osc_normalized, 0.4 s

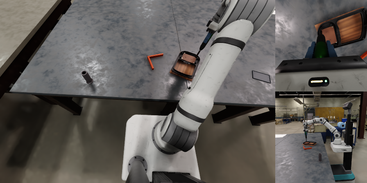R 656 -281 182, 0 0 -100, -75 66 0, 31. Base. Camera -13 153 658, 48 2 -88, 4 -100 0

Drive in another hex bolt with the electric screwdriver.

[-0.003, -0.002, -0.009, 0.000, 0.000, 0.000, 0.99, 0.000, 0.000, 0.000]
